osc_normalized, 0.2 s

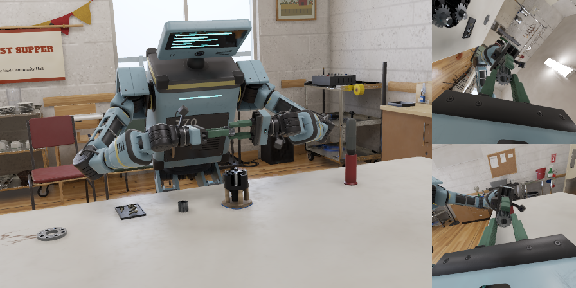R 480 -18 991, 0 100 0, 100 0 3, 31. L 480 16 992, 0 -100 0, 36 0 93, 31. Base. Camera 1865 -479 1247, -94 29 -20, 31 95 -5

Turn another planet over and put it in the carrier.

[0.000, 0.000, 0.000, 0.000, 0.000, 0.000, 1.00, 0.000, 0.000, 0.000, 0.000, 0.000, 0.000, 0.09, 0.000, 0.000, 0.000]
